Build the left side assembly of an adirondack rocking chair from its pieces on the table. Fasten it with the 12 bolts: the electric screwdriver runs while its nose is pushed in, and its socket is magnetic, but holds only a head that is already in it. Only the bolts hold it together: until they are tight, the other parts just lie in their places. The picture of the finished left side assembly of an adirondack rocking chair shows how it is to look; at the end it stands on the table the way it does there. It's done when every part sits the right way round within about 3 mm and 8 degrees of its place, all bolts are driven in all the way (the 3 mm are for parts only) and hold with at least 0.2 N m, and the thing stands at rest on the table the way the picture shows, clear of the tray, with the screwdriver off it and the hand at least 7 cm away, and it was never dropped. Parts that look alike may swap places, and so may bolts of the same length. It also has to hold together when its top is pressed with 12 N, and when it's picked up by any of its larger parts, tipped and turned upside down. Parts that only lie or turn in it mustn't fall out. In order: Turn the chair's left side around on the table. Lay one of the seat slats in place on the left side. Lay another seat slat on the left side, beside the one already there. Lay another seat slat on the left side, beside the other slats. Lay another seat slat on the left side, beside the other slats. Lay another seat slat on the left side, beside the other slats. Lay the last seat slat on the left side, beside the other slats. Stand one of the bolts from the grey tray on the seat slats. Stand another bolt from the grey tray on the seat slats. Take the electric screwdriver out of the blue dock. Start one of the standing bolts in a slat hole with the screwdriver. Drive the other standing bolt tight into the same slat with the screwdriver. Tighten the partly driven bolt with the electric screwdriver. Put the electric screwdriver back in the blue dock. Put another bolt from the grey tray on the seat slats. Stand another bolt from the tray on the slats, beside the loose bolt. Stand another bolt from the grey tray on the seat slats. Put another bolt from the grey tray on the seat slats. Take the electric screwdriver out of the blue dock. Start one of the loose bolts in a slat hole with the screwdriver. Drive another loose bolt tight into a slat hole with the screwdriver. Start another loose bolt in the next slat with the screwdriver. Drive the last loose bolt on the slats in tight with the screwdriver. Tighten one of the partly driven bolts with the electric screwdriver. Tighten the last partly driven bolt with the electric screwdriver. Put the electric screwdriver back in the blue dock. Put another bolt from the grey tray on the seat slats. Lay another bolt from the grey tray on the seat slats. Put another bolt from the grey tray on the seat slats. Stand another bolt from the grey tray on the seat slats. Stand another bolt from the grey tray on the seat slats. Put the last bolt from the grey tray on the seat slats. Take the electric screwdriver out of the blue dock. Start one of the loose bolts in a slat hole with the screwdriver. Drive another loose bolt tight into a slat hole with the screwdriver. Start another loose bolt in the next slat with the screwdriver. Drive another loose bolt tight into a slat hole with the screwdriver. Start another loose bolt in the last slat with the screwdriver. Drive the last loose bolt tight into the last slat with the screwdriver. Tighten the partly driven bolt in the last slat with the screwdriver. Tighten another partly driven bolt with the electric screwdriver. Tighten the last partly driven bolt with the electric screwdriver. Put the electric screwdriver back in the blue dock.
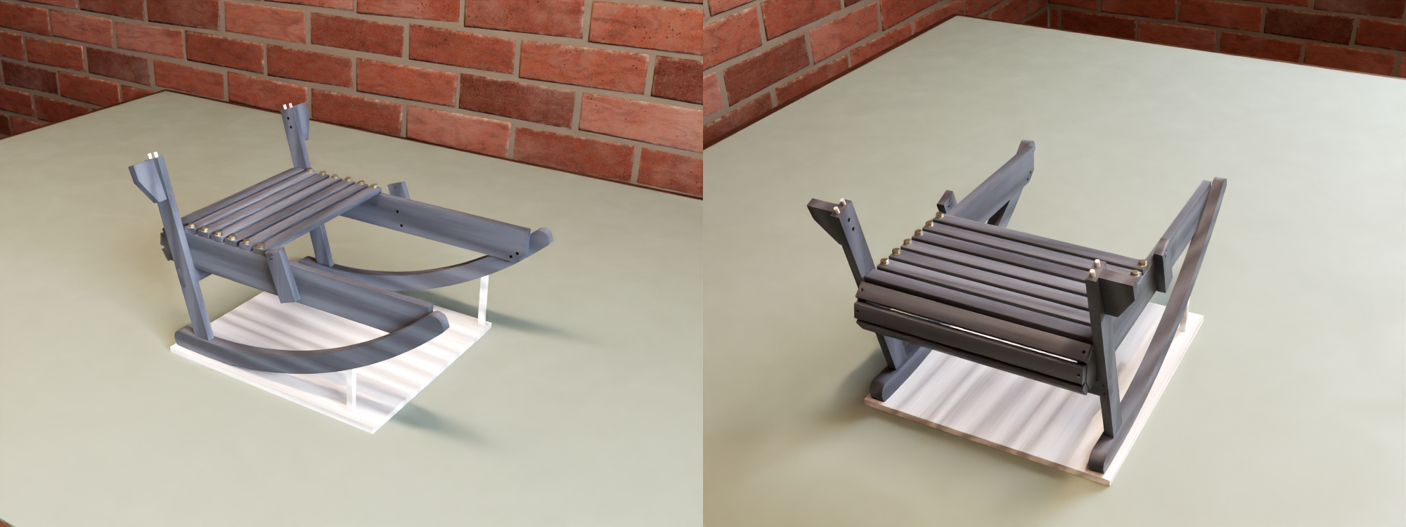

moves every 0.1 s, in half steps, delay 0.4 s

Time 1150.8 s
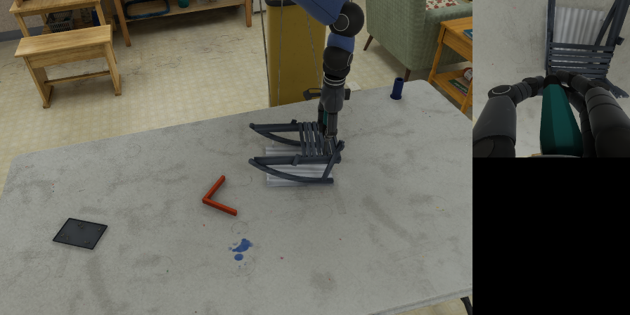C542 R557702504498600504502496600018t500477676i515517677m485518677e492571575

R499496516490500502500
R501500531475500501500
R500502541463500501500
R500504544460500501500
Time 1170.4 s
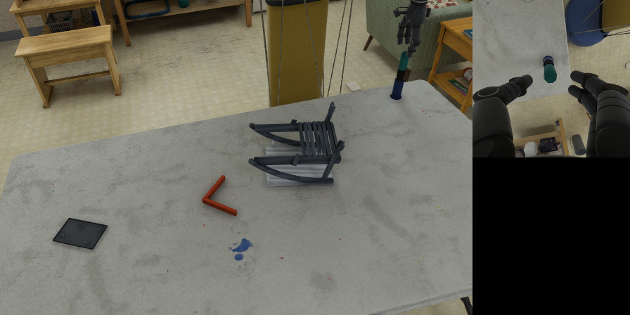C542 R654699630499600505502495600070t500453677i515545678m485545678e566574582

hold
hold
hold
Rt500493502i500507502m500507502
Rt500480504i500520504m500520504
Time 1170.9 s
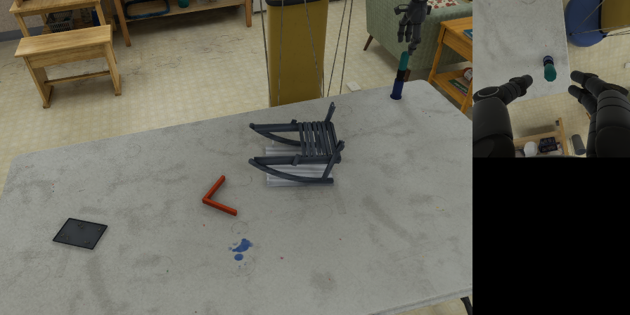C542 R654697630498600506502494600070t500453677i515545678m485545678e565573582

Rt500463502i500535502m500535502
Rt500467499i500535499m500535499
Rt500477496i500521497m500521497
Ri500512497m500512497
Rt500495498
Rt500497499
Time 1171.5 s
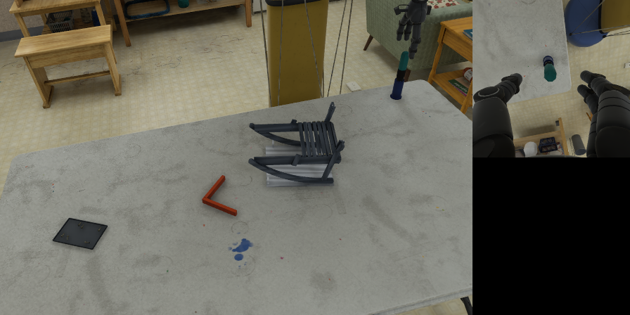C542 R654697630498600506502494600126t500424681i515572682m485573682e565573582

Rt500499499
hold
B500499500
B502494500
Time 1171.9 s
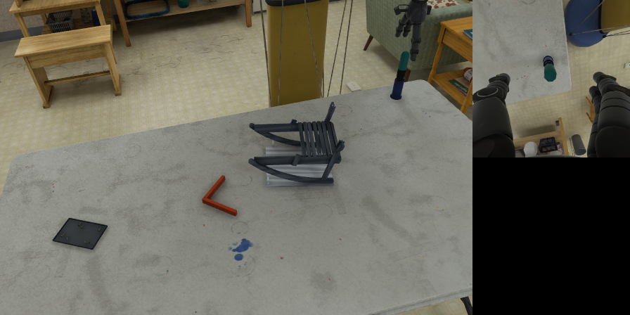C542 R654697630498600506502494600152t500409677i515590678m485590678e565573582

R500498503 B504487500
B507479500
B509471500
B511464500
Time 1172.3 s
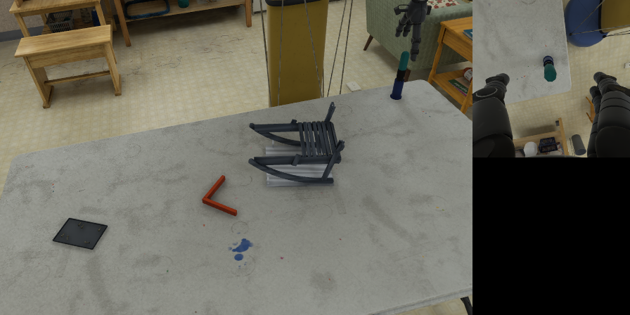C542 R654697630498600506502494600152t500409676i515590678m485590678e565573582

B513457499
B515452499
B517447500
B518443500
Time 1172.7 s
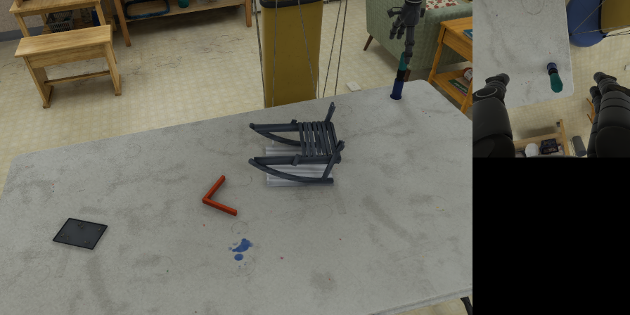C542 R645697625498600506502495600152t500408676i515590678m485590678e557573578

B518441499
B519438499
B519438499
B519439499
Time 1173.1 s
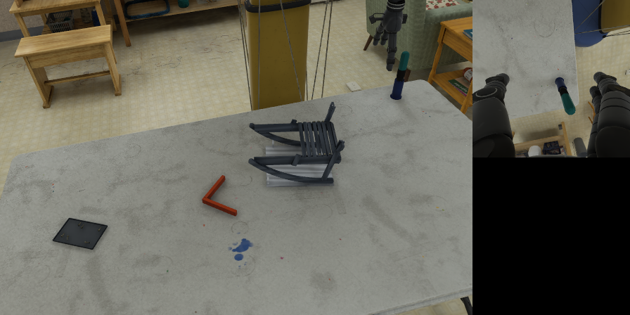C542 R625697613498600506502494600152t500408676i515590678m485590678e538573567

B519441500
B518444500
B516447499
B514453499
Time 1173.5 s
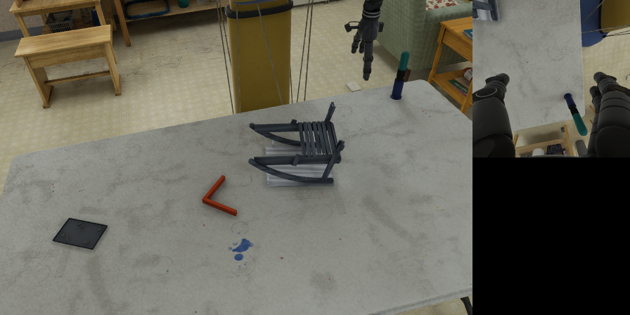C542 R600697599498600506503494600152t500408676i515590678m485590678e514573553

B513459500
B511464500
B509471500
B507479500
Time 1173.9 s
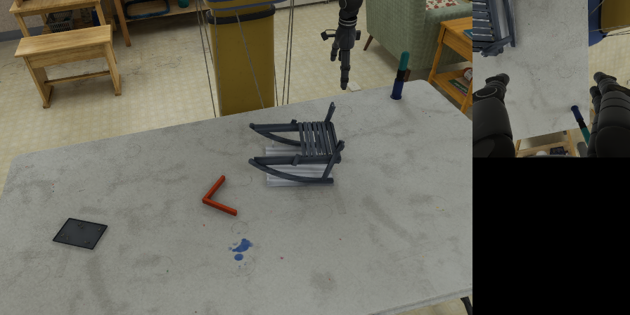C542 R578697586499600506503494600152t500408676i515590678m485590678e492573540

B504488499
hold
hold
hold
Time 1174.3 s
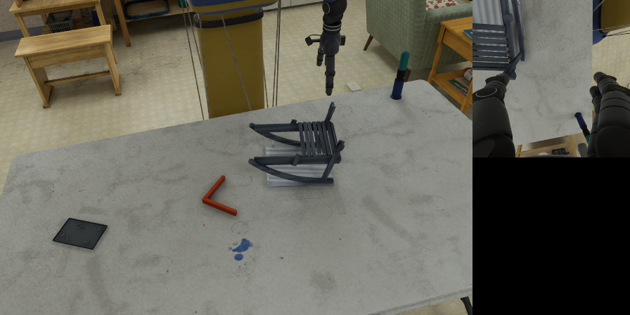C542 R566697578499600506503494600152t500408676i515590678m485590678e478573532

hold
hold
hold
hold
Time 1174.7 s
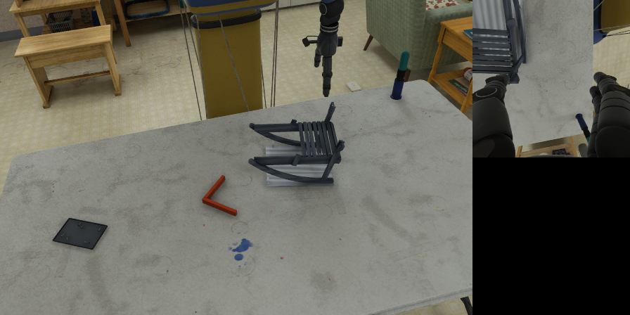C542 R564697577498600506503494600152t500408676i515590678m485590678e475573530

hold
hold
hold
hold
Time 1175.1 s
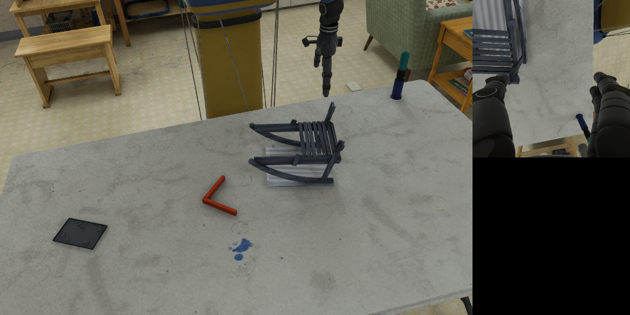C542 R564697577498600506503494600152t500408676i515590678m485590678e474573530

hold
hold
hold
hold
hold
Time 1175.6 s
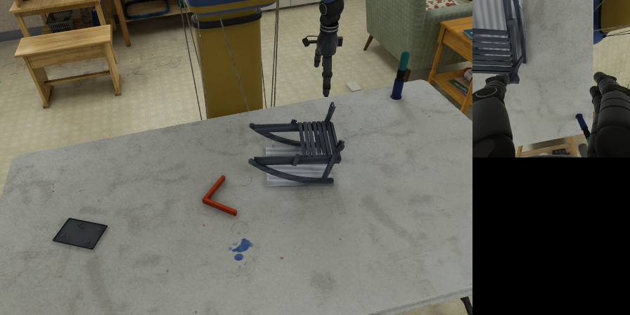C542 R564697577498600506503494600152t500408676i515590678m485590678e474573530

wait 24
Rt500502500i500499500m500499500
R494500497t500511500i500490500m500490500
R484502493500502500500t500512500i500488500m500489500
R470504485t500511500i500489499m500490499
R456508477500504500500t500508500i500490499m500490499
R440510465499506501500t500506500i500489500m500489500
R428510457499506501500t500505500i500488500m500488500
R420512454500508503500t500506500i500488500m500488500e416502478
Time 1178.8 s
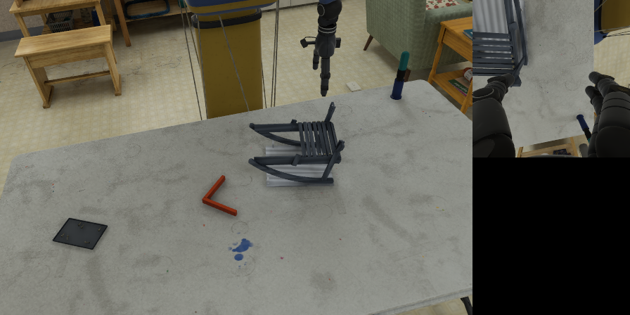C542 R561698576498600506504494600137t500420677i515579679m485580679e473573529

R414516454500508503500t500507500i500488500m500488500
R412516453499508501500t500508500i500488500m500488500
R411514449499508501500t500508500i500488500m500488500e405500484
R408518449500508503500t500509500i500488497m500488498
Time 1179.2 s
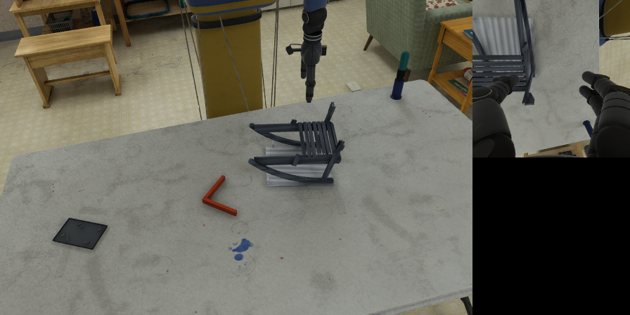C542 R547700567498600505508495600116t500428677i515565678m485566678e459574525

R409516447500508503500t500509500i500488491m500488492
R411518449499508501500t500509500i500487485m500488487e404506497
R414516449499508501500t500509500i500488486m500488485
R414516451500508503500t500511495i500489491m500489490
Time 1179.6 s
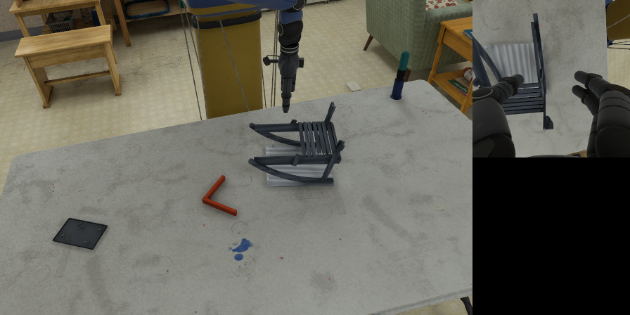C542 R529704558498600505514495599094t500436677i515553678m485553678e439574522

R412516450500508503500t500512490i500491496m500490495e411502507
R412518450499510501500t500511486
R414516451499510501500t500512487i500496500
R412514450499508501500t500510491m500498500e417500515
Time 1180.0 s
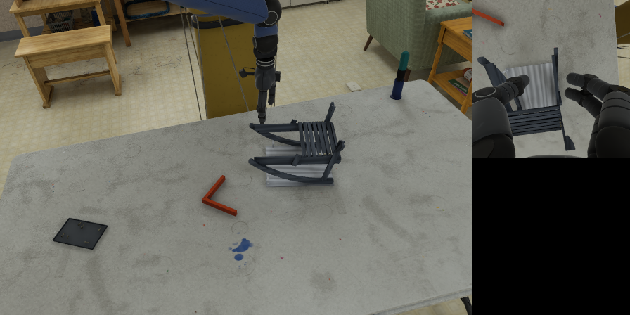C542 R507708545497600505520495598063t500449677i515533662m485534663e418575521

R411514452499508501500t500508496
R411514452497508503500t500506499
R410516453497508503500t500494503m500498499e424504522
R414514451499508501500t500502500m500499500
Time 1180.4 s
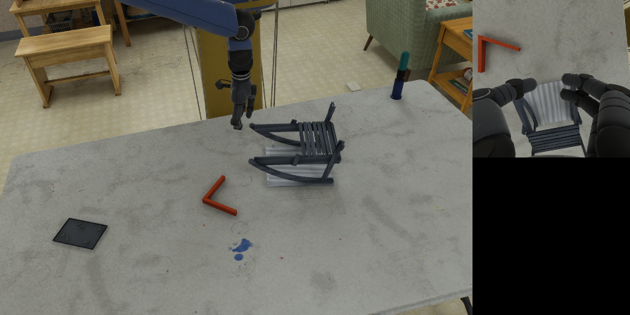C542 R487713534497600506527496596039t500465661i515526660m485527660e398576524

R415516450499508501500
R415516447499508501500e440504523
R415514447500508503500
R411514446499508501500
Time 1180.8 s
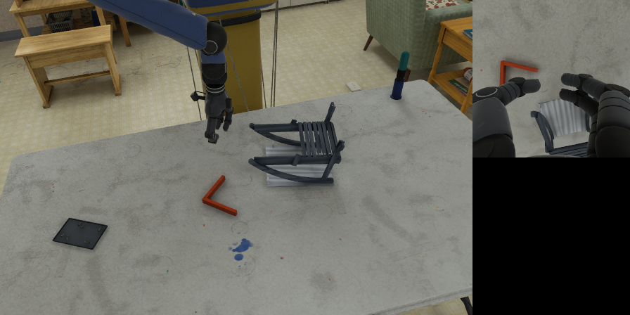C542 R469716524496600505532497595033t500470659i515525660m485526660e380576528

R408516449497508503500
R411512449497508503500e443524528
R415512447499508501500
R412514447499508501500
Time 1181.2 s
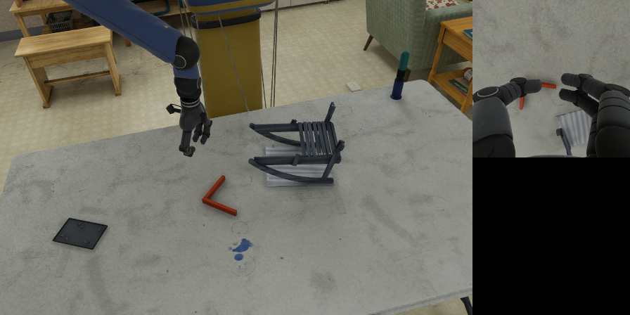C542 R447720511495600506539497592030t500472659i515525660m485525660e367576533

R414512446497508503500
R414518449497508503500
R412520447499510501500
R411518449499508501500
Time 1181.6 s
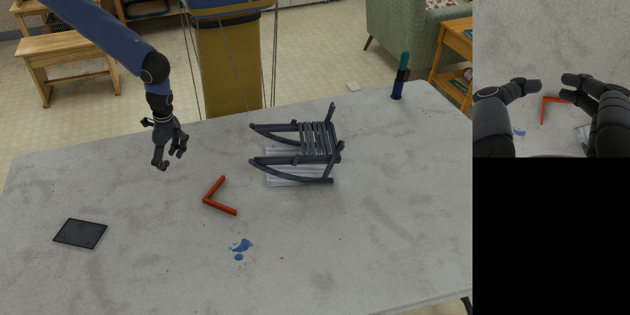C542 R426724499495600505544497590030t500473659i515525660m485525660e354580540

R409514450497508503500e485510510
R408512452497508503500
R411514452497508503500
R411516452497508503500
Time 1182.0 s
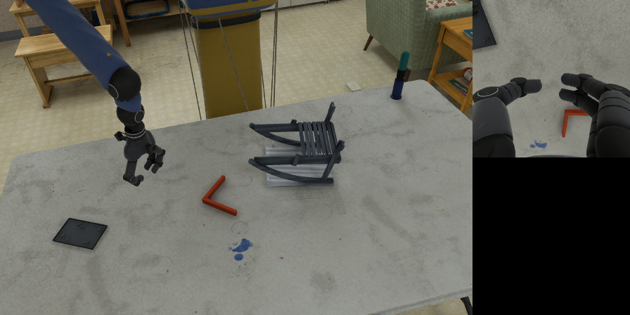C542 R407729488494600506550498586030t500473659i515525660m485525660e347583545

R412514450497508503500e504516498
R411516452499508501500
R414516451499508501500
R414516454497508503500
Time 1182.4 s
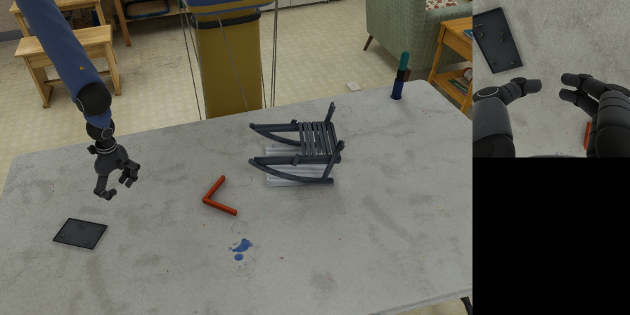C542 R386733477493600506555499583030t500473659i515525660m485525660e343585547

R415514453497508503500
R421514453497508503500e525548488
R431516459497508503500
R445516470497506503500
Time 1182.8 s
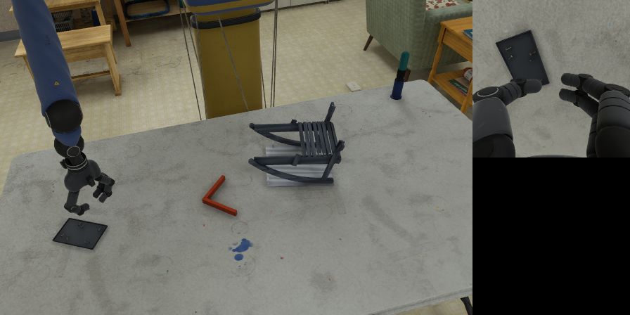C542 R366737466493600507560499580030t500473659i515525660m485525660e344588547

R458516477
R474520487
R490520496499502501500
R497518500
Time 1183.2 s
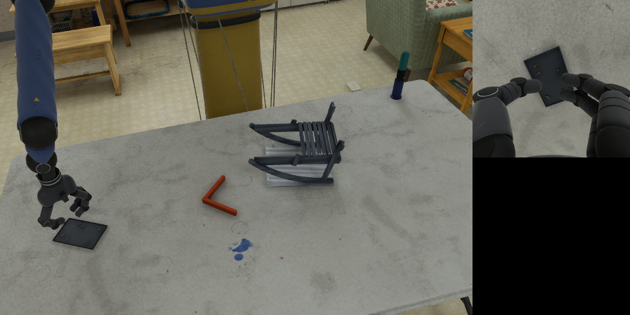C542 R350741458492599507564500577030t500473659i515525660m485525660e348596545

R500514500
R503510503
R503504503
hold
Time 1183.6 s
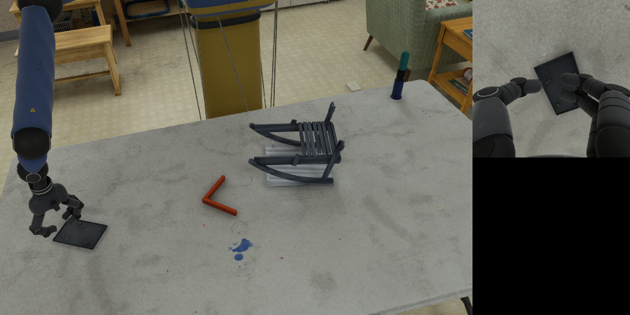C542 R343746454492599506566501575030t500473659i515525660m485525660e352601543

hold
hold
hold
hold
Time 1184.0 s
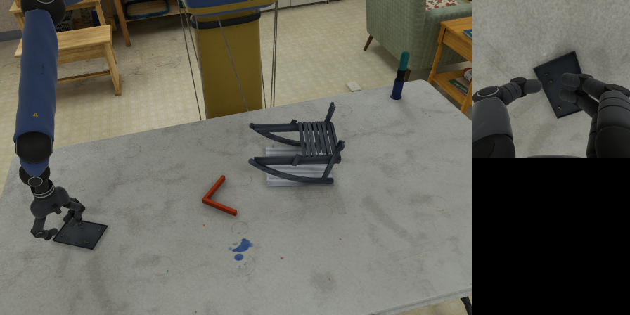C542 R343749453491599506566501575030t500473659i515525660m485525660e354604542

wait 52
R502498504t500504500i500496500m500496500
R502504504497504500500t500512500i500488500m500488500
R503510503494508500500
R503518500493514502500t500508500i500495500m500494500
R504526498492518500500t500501500i500496500m500497500
R504526498492516500500t500501500i500498500
R503520500494512500500t500498499i500499499m500498499
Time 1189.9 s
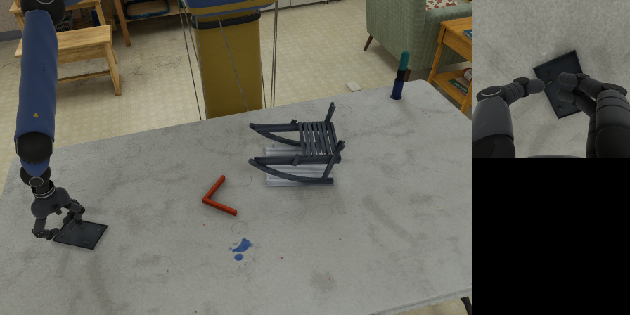C542 R343750453491600505567502574016t500480659i515519661m485518661e353604543

R504516501496506499500t500501498i500497498m500497498
R501510501497502500500t500504498i500496498m500496498
R499506504t500505498i500496498m500496498
R502504504i500497499
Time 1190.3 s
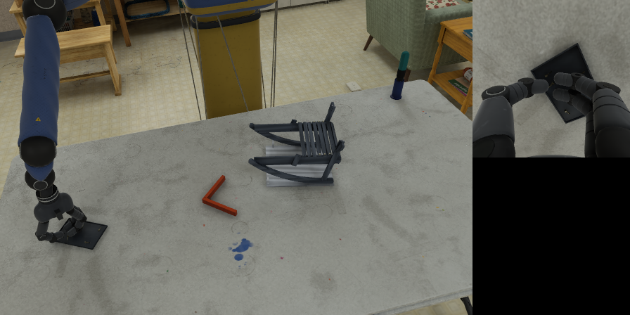C542 R344756452491600501576506565007t500484659i515514660m485514660e352608544

Rt500499502i500503502m500503502
R502500504m500505503
Rm500506504
Rt500498502m500506505
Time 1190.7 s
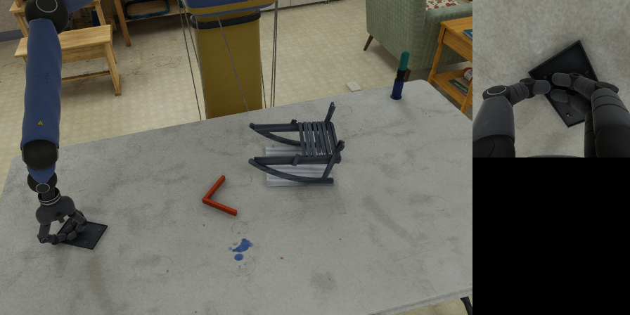C542 R344759452491600500577507564000t500488656i515510658m485509658e353611544

Rt500497502i500503502m500506505
R502502504m500507505
hold
Rt500499501i500501501m500505504
Rt500504500i500495500m500498502
Rm500497501
Rt500505500i500495500m500497501
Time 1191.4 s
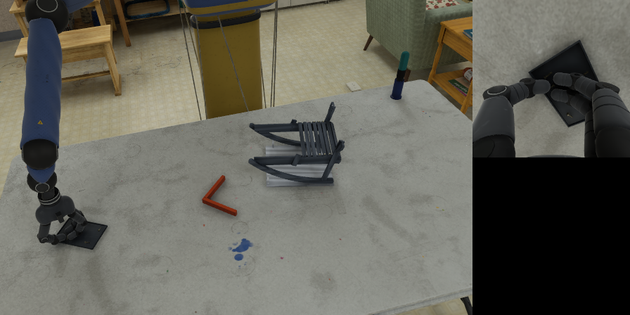C542 R344759452492600499577507564003t500486658i515513660m485511659e353611544

Rt500501500i500499500m500500501
R499498504t500502498i500498499m500499500
Rt500504497i500497498m500497499
Ri500496498
R502502504m500498500
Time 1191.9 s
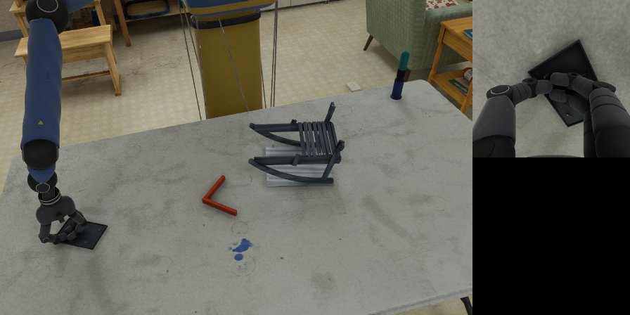C542 R344759452492600499577507564000t500491658i515508660m485507658e353611544

Rt500503499
hold
Rm500498500
hold
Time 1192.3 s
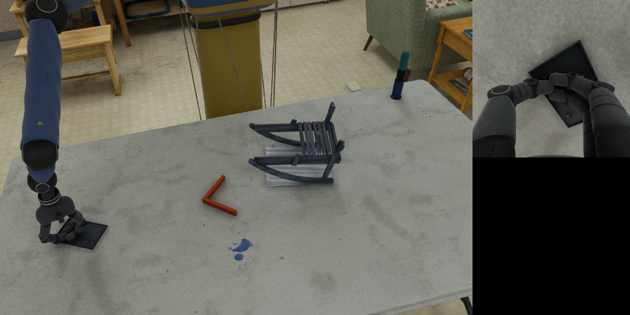C542 R344759452492600499577507564000t500493656i515506658m485506658e353611544

hold
hold
hold
hold
R502498504
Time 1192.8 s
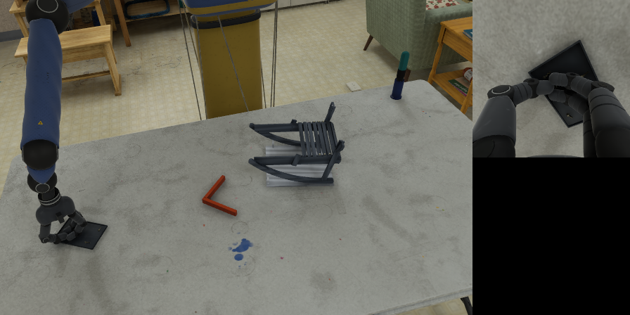C542 R344759452492600499577507564000t500493657i515505658m485506657e353611544

R500494506
R500490506
R502488504t500503498
R502486504m500497499
R502484504t500503499m500498500
Rt500501500i500499500m500500501
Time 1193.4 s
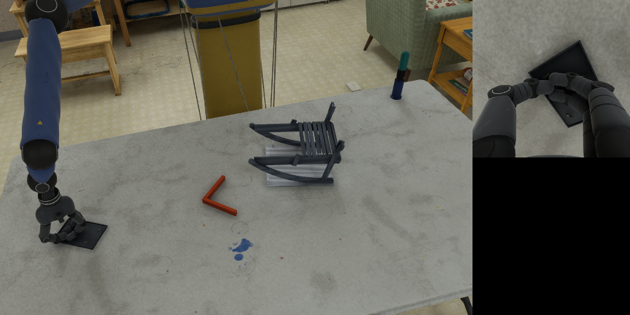C542 R344759452492600500577507564000t500493657i515506659m485506658e353611545

R501492501i500498500
hold
Rt500502499m500499500
R502496504
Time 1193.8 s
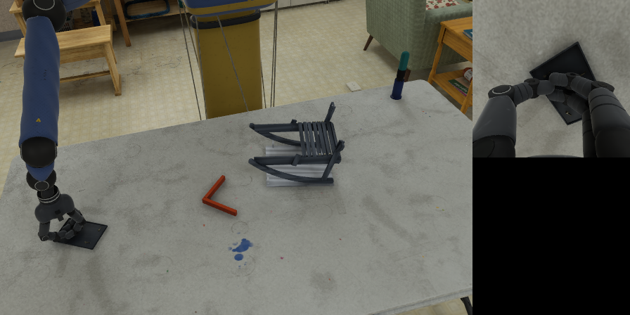C542 R344757452491600500577507564000t500494657i515506659m485504658e351609545

hold
hold
R503492503
R504488501
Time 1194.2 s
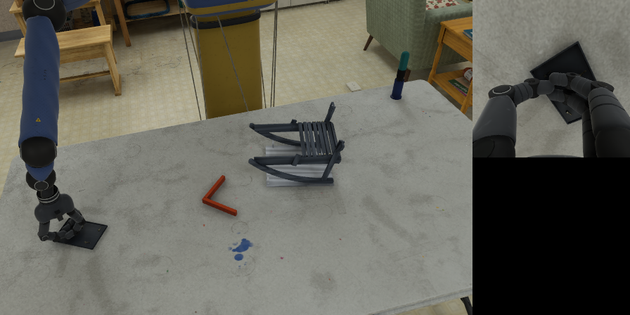C542 R344757452491600500577507564000t500493657i515506659m485505659e351609545

R506484497
R510482493
R515484487
R518486484
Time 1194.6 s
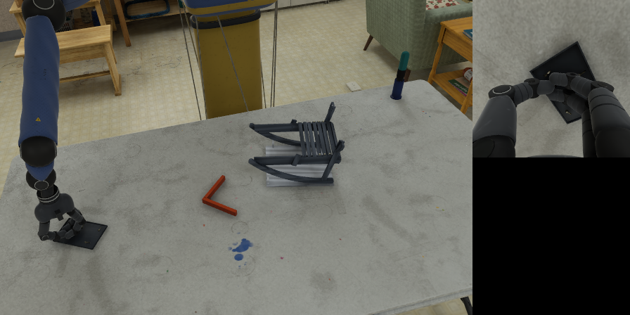C542 R344756452491600500577507564000t500494657i515506659m485504659e351609545

R515490487
R510492493
hold
hold
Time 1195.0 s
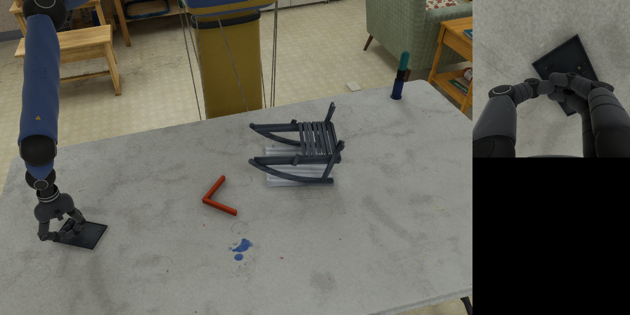C542 R346753449492600500577507564000t500494657i515506659m485504659e353608544

R502496504
hold
hold
hold
hold
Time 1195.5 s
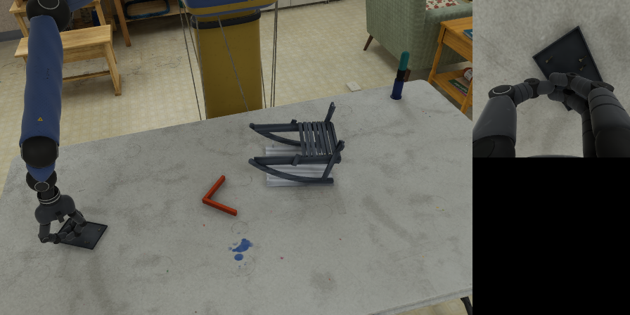C542 R348753447491600500577507564000t500494657i515506659m485504659e356608542

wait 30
Rt500500499i500500499m500502500
R502494504500502500500t500492501i500508500m500509501
R500492506500504500500t500485502i500511500m500518501
R502490507499508499500t500481503i500517501m500517501
R502492510500516497500i500514501m500513501
R500492514500522497500t500493500
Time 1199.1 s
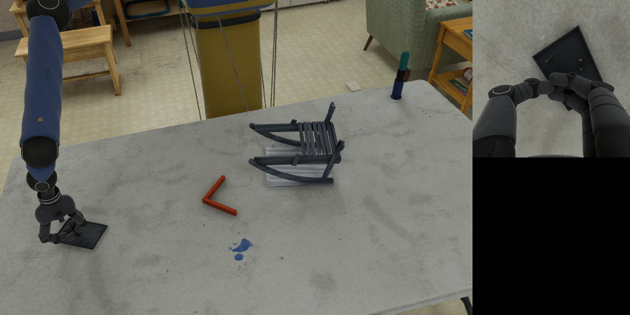C542 R348753447491600500577507564000t500493657i515506659m485505659e356608542

R502494516500526497500m500503500e508512500
R502494518501532496500
R505496518500536494500
R502498521500536494500
